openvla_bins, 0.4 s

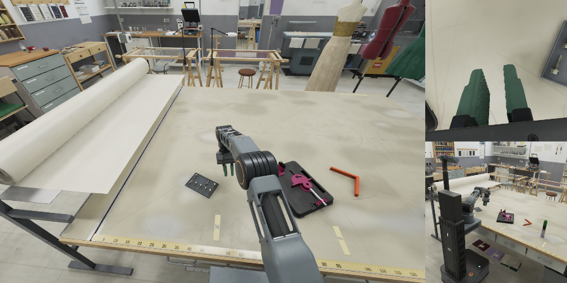R 78 147 801, 13 99 11, -98 11 15, 19. Base. Camera 1502, 0 -76 -64

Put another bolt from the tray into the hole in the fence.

97 147 130 102 151 174 53 128 128 128
